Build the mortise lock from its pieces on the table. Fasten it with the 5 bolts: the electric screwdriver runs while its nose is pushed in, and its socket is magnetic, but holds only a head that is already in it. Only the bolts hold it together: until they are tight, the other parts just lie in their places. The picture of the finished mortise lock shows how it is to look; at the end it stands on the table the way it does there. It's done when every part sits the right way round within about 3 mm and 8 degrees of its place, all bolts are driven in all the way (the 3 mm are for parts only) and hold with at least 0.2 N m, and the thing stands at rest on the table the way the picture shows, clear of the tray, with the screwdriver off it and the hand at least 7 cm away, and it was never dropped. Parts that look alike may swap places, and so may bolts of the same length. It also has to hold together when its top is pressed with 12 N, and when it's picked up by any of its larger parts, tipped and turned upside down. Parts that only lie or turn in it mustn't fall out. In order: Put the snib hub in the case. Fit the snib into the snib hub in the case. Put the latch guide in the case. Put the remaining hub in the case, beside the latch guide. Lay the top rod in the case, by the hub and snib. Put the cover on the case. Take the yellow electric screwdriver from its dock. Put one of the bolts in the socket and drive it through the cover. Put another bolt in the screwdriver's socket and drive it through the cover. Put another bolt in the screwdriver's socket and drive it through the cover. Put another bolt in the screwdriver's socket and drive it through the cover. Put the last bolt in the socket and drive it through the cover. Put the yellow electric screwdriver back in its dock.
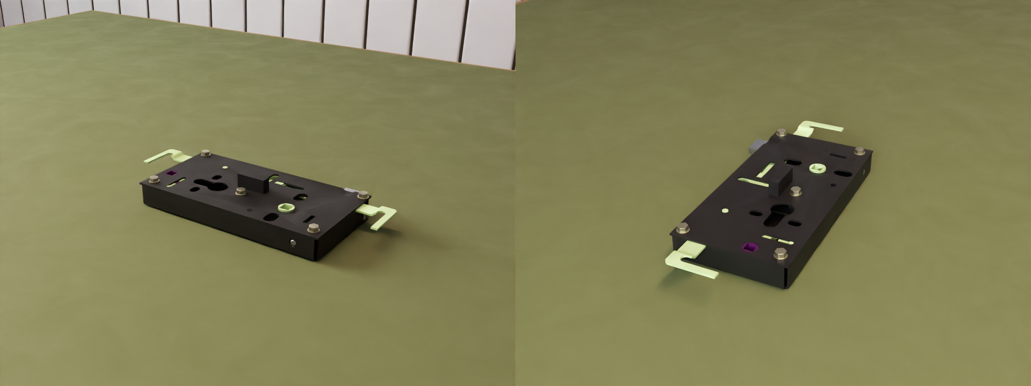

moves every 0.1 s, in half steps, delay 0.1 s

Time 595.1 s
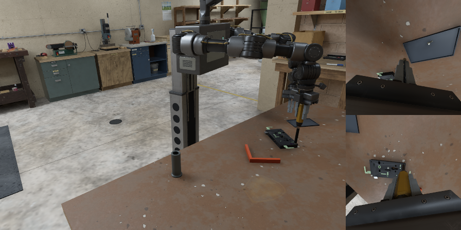C523 R641617498502600501539500408028e583537515 L662640569482592466580493440003e679548648

L467482503457580478500
L465482502454578475500
L463482502451578472500
L463482502447582464500e505504544
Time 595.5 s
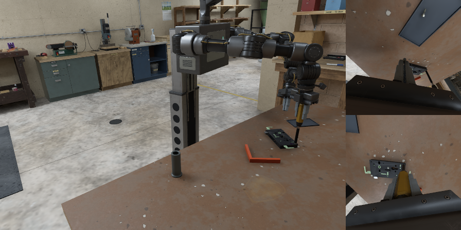C523 R641617498502600501539500408028e583537515 L655637569473583450533459415003e681548658

L461480501443582458500
L461478503441576456500
L463480504443568456500
L467480503444562455500
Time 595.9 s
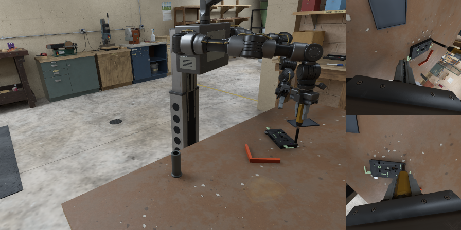C523 R641617498502600501539500408028e583537515 L648633570466571438480430431003e681549664

L466480505442560454500e501514528
R499494502e496492494 L466480505441556451500
R498488506 L467478503440552449500
R495474515 L464478504438548446500
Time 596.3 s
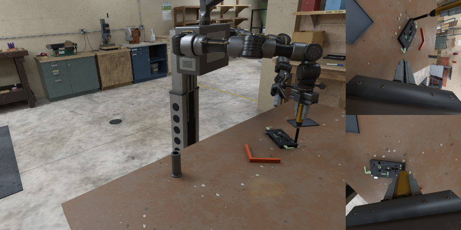C523 R641617499502600501539500408028e582535514 L641629570459554426432428485003e681553671

R492460529e481460476 L466480505437544444500
R486452550e476442472 L466480505436540441500e488540528
R481448572500502500500e475432476 L467480503436536441500
R479450590e479430486 L466482501441530445500
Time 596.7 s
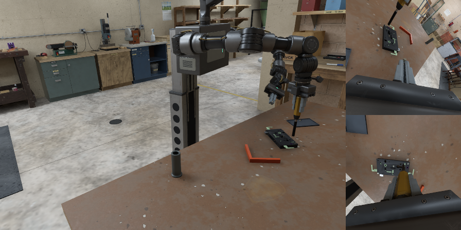C523 R639609506502600500539500408028e579529510 L635625571456539419413459528003e680557674

R475450599e485426501 L466490494449524452500
R473446607502502501500e490418516 L466498477465516466500
R471444613e496424524 L467506461479508482500
R471444611502502501500e500432530 L470510453
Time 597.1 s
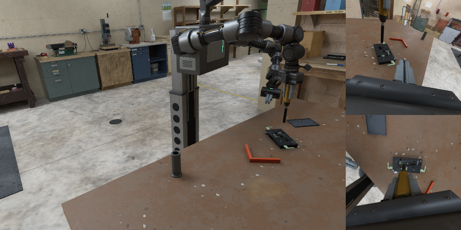C523 R633598529502600500537499407028e576510511 L628624567453527416412499548003e678565671

R473446607e505440534 L473512456
R474450603502502501500 L483510471501500498500
R475452599 L491506484
R479462588
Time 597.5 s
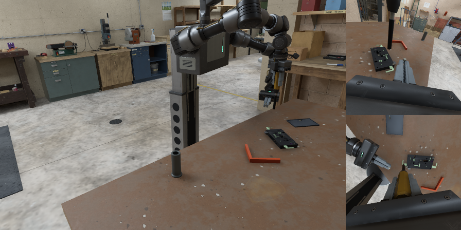C523 R628589547502600501536500407028e576502516 L624626560453526416413500549003e677568665

R484470575e511476534
R491482550
R495492526
R499496508500502500500
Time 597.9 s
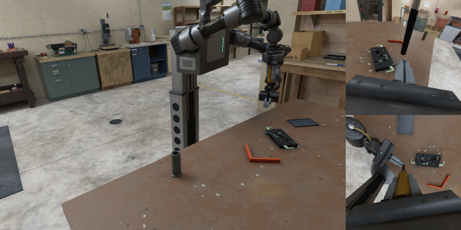C523 R625584560502600501536500407028e578498522 L624626560453526416413500548003e677569664

R499498502
R500498500500500500500
hold
hold
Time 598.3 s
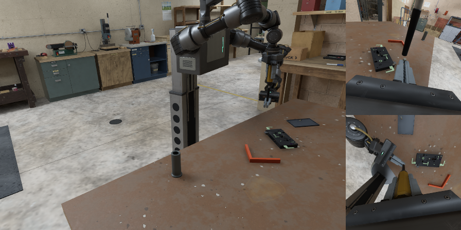C523 R625584561502600501536500407028e579497522 L624626560453526416413500548003e677569664

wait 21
L500496500
L502492501
L506486500497500501500
L508482501
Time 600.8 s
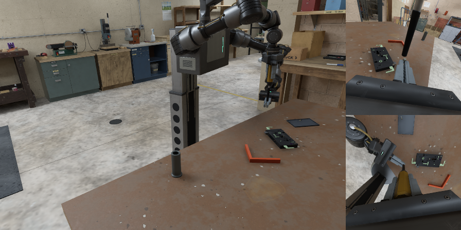C523 R625584561502600501536500407028e579497522 L624625560453526416413500549003e677568665

L506482502497500501500
L501486503
L500492500
L500494500
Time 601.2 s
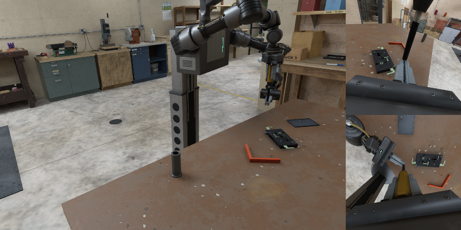C523 R625584561502600501536500407028e578497522 L625622560453525415412500548003e677567666

hold
hold
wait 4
L498494499
L500492500
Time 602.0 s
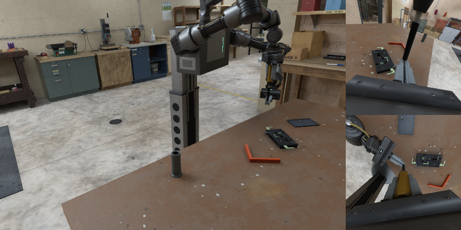C523 R625584561502600501536500407028e578497522 L625622560453525415413500548003e677566666

L500490500
L500490500
hold
hold
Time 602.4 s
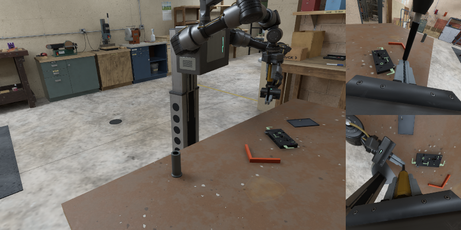C523 R625584561502600501536500407028e578497522 L625621560453525415413500549003e678566666

L500494500
hold
L500498500
L498502499
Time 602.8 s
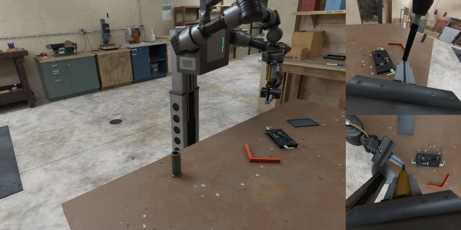C523 R625584561502600501536500407028e578497522 L625620560453525415413500549002e678565666

L497504501
L499504502
R499500502
L500502500
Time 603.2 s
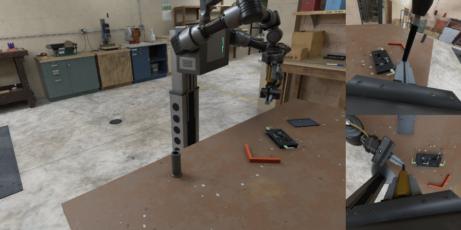C523 R625584561502600501536500407028e579497522 L625621560453524415413500549003e677566666

hold
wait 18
L500502500500500500515
L500502500500500500513
hold
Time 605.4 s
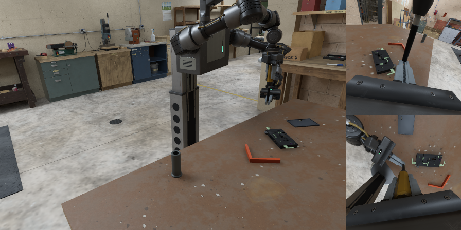C523 R625584561502600501536500407028e579498522 L625621560453524415413500549003e677567666

hold
hold
hold
hold
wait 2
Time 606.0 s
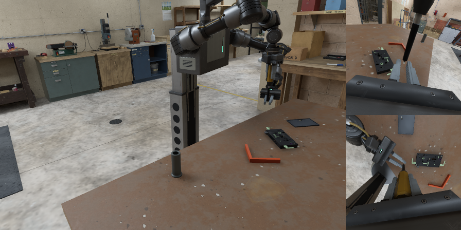C523 R625584561502600501536500407028e579497522 L625622560453524415413500549016e677567666

hold
L499498502
L502498505
L505500510
L508500518
L513498528
L524492545
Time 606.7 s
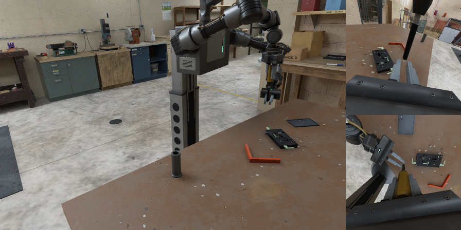C523 R625584561502600501536500407028e579497522 L626622563453524415413500549016e678566670

R500500500 L530488553501500498500
R502502494 L525492537502500494500
R507512486 L521504512507504487496
R517530466 L535520498516508474500
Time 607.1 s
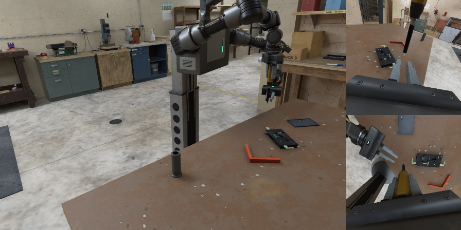C523 R626585560502600501536500407028e579498522 L632620571454526415413502549016e679561677

R528550444 L555528494523510459500e514446478
R540566423 L567532496528514451500
R547574417 L570532500531518447500
R541572426499500497500 L576536502535524444500e509432439
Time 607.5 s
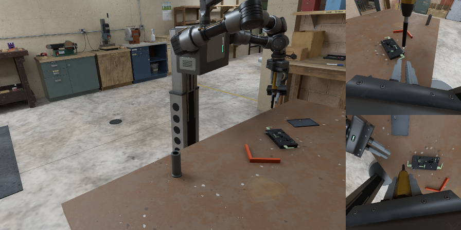C523 R632596548502600501536500407028e581508519 L643626570458552425420517557012e682549670

R531562443e511542493 L580538503537528443500
R517550466 L584538502541532445500e494440409
R509536482e506522500 L587534501543534445500e486450395
R502524494 L585538505548538449500
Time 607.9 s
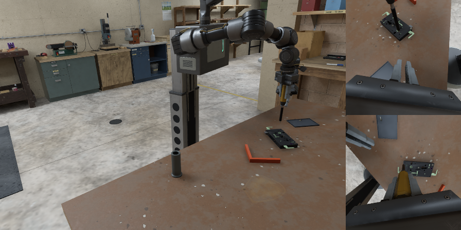C523 R638607538502600501536500407028e582514518 L657632571469578446439527574012e682539659

R503506499 L588530504546540453500e463462370
L585534505549540458500e453488371
L577534504544536465500
L559536502535528474500
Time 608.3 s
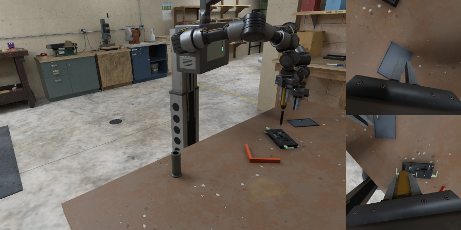C523 R638611538503600501536500407028e583517518 L677640572491598485473512595012e673534629

L545532499523518483500
R499498502 L527538501513510492500
L516536502
L508526501
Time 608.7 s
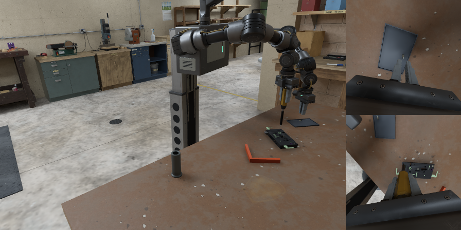C523 R638611537503600501536500407028e583517518 L685647572499600500485500599012e667539619

R500498500 L503514499
hold
hold
hold
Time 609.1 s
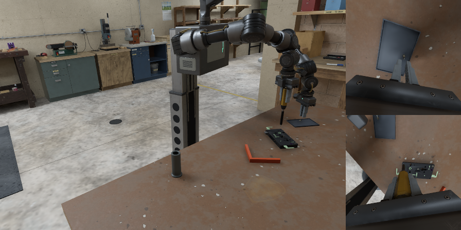C523 R638611537503600501536500407028e583517518 L686650572500600500485500599012e666541618

hold
hold
hold
hold
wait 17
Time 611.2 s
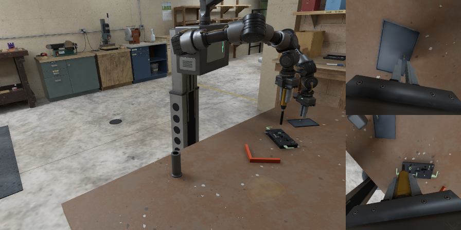C523 R638611537503600501536500407028e583517518 L686650572500600500485500599012e666541618

hold
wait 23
R500502500
R500506500
R498512499
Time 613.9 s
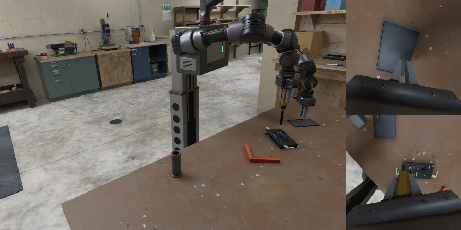C523 R638611537503600501536500407028e583517518 L686650572500600500485500599012e666541618

R498518499
R498518499502500501500
R500510500
R502506501
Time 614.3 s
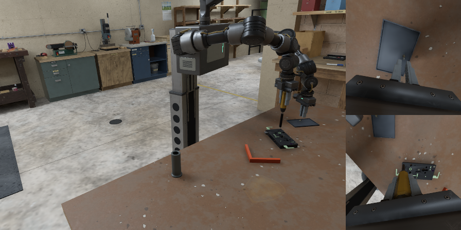C523 R638615537502600502536501407028e583520517 L686650572500600500485500599012e666541618

R502506501
hold
hold
L500500500
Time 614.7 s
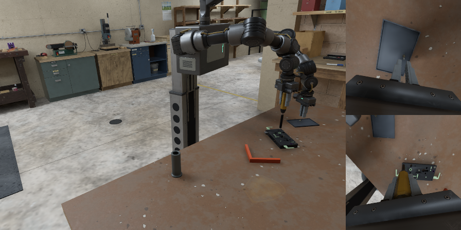C523 R638616537502600501536500407028e583521518 L686650572500600500485500599012e666541618

hold
R497498501
hold
hold
hold
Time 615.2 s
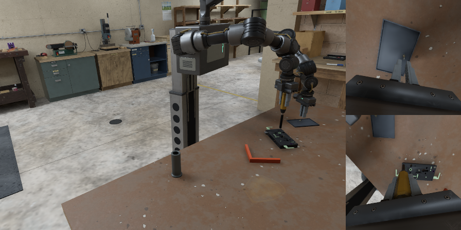C523 R638616537503600501536500407028e583521517 L686650572500600500485500599012e666541618

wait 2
R500502500
R500506500
R499508502
R499508502
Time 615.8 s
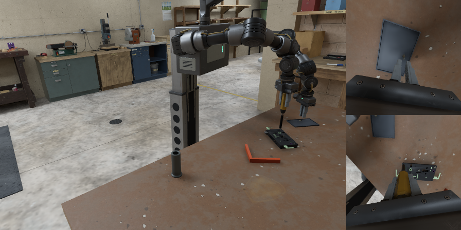C523 R638617537502600501536500407028e584521518 L686650572500600500485500599012e666541618

R499508502
R499510502
hold
R500506500
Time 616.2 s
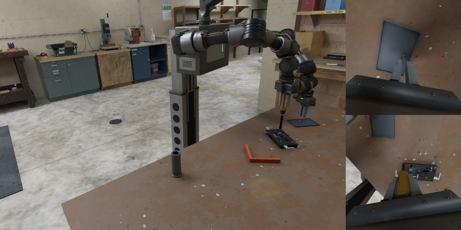C523 R638618537502600501536500407028e584522518 L686650572500600500485500599012e666541618

hold
hold
R499508502
hold
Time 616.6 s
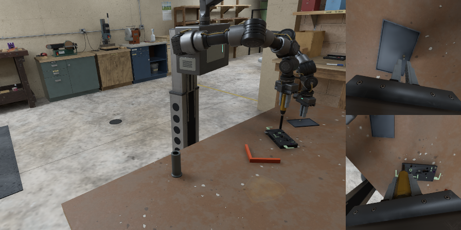C523 R638618537502600501536500407028e584522518 L686650572500600500485500599012e666541618

hold
R500506500
hold
R500508500
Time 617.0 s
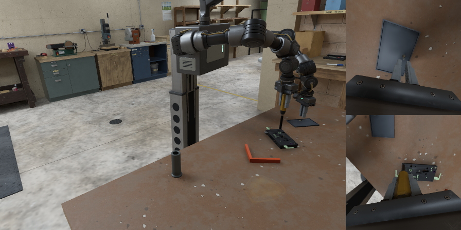C523 R638618537502600501536500407028e584522518 L686650572500600500485500599012e666541618

hold
hold
hold
hold
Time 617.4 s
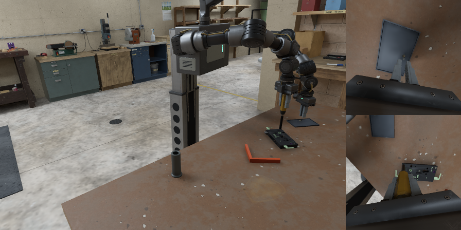C523 R638618537502600501536500407028e584522518 L686650572500600500485500599012e666541618

hold
R499508502
hold
hold
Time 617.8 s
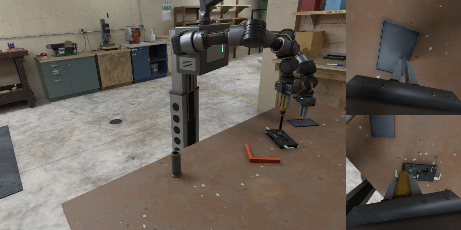C523 R638618537502600501536500407028e584523518 L686650572500600500485500599012e666541618

hold
hold
R500508500
hold
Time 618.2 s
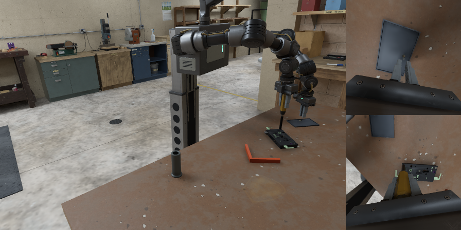C523 R638618537502600501536500407028e584523518 L686650572500600500485500599012e666541618

hold
hold
hold
hold
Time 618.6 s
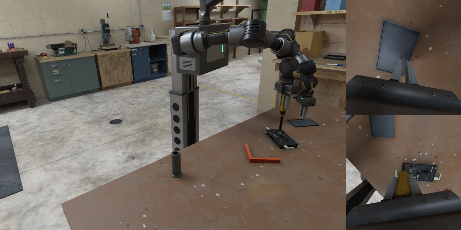C523 R638619537502600501536500407028e584523518 L686650572500600500485500599012e666541618

hold
R500508500
hold
hold
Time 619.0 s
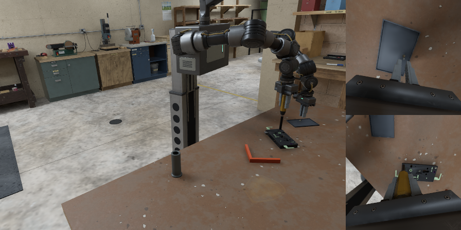C523 R638619537502600501536500407028e584523518 L686650572500600500485500599012e666541618

hold
hold
hold
R499508502
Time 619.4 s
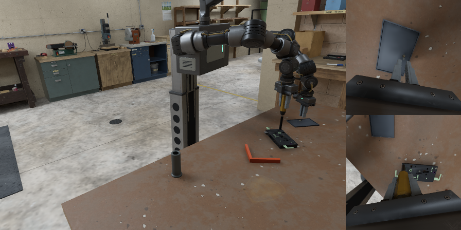C523 R638619537502600501536500407028e584523518 L686650572500600500485500599012e666541618

hold
hold
hold
hold
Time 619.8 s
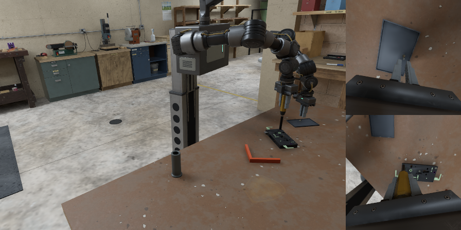C523 R638619537502600501536500407028e584523518 L686650572500600500485500599012e666541618

hold
Re487642472
hold
R498504495
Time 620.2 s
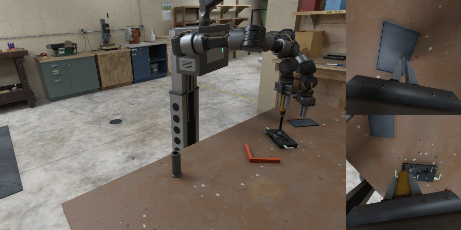C523 R639619538502600497536497407028e585536517 L685650572500600500485500599012e667542619

R495502490
R498496495e493492491
R498490499500498500500
R498490499500494500500e500480500
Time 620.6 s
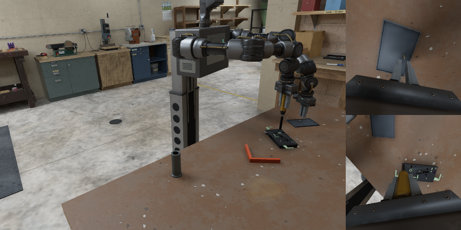C523 R638618537502600502536501407028e582539514 L686650572500600500485500599012e667542619

R500490500
hold
L497502501501500498500
R500496500498500499500 L500498500
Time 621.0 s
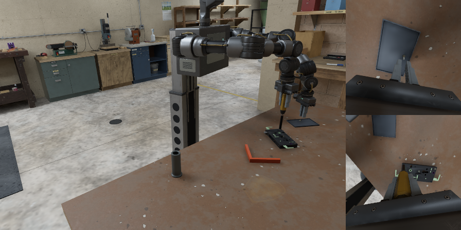C523 R638617537503600502539501408028e582537514 L686650572500600500485500599012e667541618

hold
hold
hold
hold
hold
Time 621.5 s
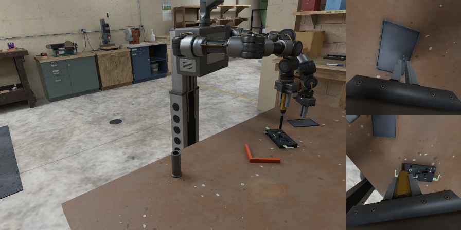C523 R638617537503600501539500408028e582536514 L686650572500600500485500599012e667541618

hold
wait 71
L499506502500500500488
L501516504
L501524504
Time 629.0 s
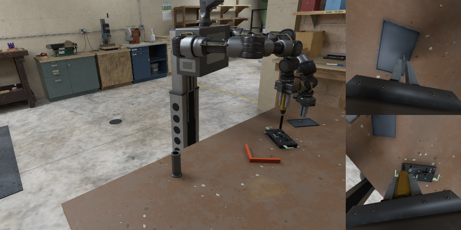C523 R638617537503600501539500408028e582536514 L686651572500600500485500599006e667542618

L501522503
L498518499
L496510499
L492506497
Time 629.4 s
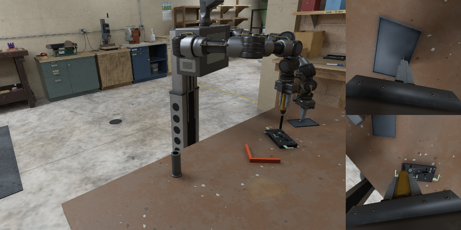C523 R638617537503600501539500408028e582536514 L686655572500600500485500599000e666545618

L489502496
L485502495
L485502495
L485502495
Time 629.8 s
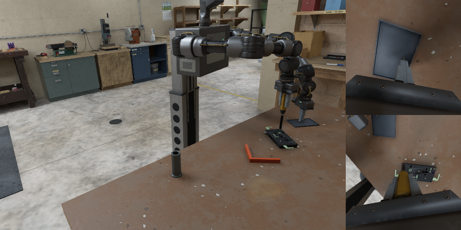C523 R638617537503600501539500408028e582536514 L684655572500600500484500599000e666545617

L485502495
L489498496500500500514
L494488498500500500512
L498478499
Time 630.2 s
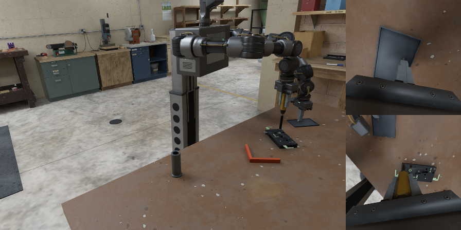C523 R638617537503600501539500408028e582536514 L682655571500600500484500599000e665545617

L502470501
L502472501
hold
hold
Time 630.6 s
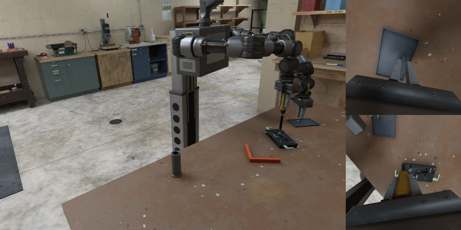C523 R638617537503600501539500408028e582536514 L682650571500600500485500599012e666541618

hold
hold
hold
hold
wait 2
